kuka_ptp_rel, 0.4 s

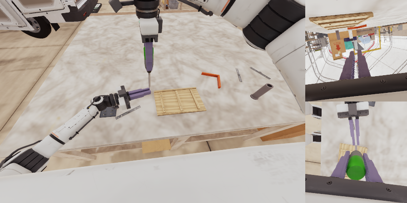R joints 101 10 -83 68 -83 102 -32, 519 -30 293, 0 1 -100, 100 4 0, 38. L joints 28 29 -47 81 -48 40 -96, 516 -22 120, 27 -96 -7, 96 27 0, 9. Torso joints 363. Base. Camera 141 -8 561, 56 -6 -82, -11 -99 0

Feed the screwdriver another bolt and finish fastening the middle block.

R: PTP_REL {A1 -0.14, A2 0.50, A3 -0.05, A4 0.29, A5 -0.09, A6 -0.08, A7 -0.23}
R: GRIP(27.9)
L: PTP_REL {A1 -0.18, A2 0.23, A3 0.18, A4 0.11, A5 0.14, A6 0.21, A7 -0.12}
L: GRIP(9.7)
